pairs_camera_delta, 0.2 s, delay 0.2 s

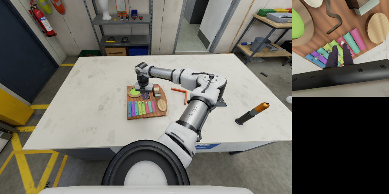R -4 6 768, 9 74 67, 96 11 -25, 14. Base. Head 0 52. Camera 687, 0 -62 -79

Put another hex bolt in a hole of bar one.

position x=+100 y=+1 z=+5 rotation rx=+9.2 ry=+14.5 rz=+3.3 | base forward=+0 left=+0 turn_left=+0.0 | head pan=-0.1 tilt=+0.0
